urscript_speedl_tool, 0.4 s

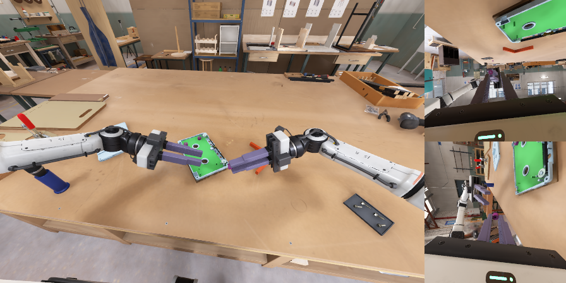R 70 362 273, -95 26 -19, 28 96 -9, 18. L -46 353 301, 96 28 -4, 1 9 100, 31. Base. Camera 512, 0 68 73, 100 0 0

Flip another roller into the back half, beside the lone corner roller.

speedl(in_tool([0.038, -0.035, -0.004, 0.56, -0.08, -0.30]), a=5) # right
rq_move(230) # right
speedl(in_tool([-0.037, -0.004, 0.126, 0.24, -0.60, 0.22]), a=5) # left
rq_move(188) # left
set_base([0.000, 0.000, 0.000])
